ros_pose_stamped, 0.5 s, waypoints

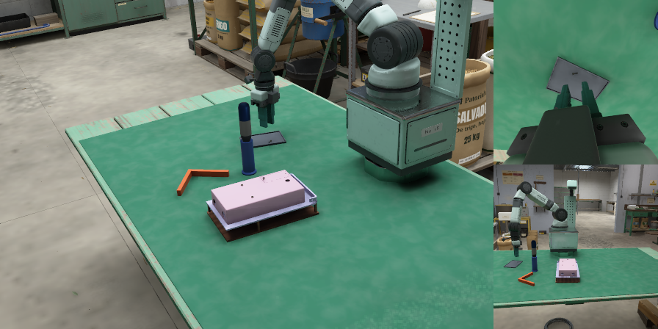R 228 -394 79, 0 0 -100, 94 34 0, 24. Camera 1069 1182 854, -38 -80 -46, -88 46 -8
pose: {position: {x: 0.2283, y: -0.3941, z: 0.0789}, orientation: {x: 0.574, y: 0.819, z: 0.000, w: 0.001}}
gripper: {position: 0.0240}

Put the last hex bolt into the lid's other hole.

pose: {position: {x: 0.2219, y: -0.3928, z: 0.0708}, orientation: {x: 0.772, y: 0.636, z: 0.000, w: 0.001}}
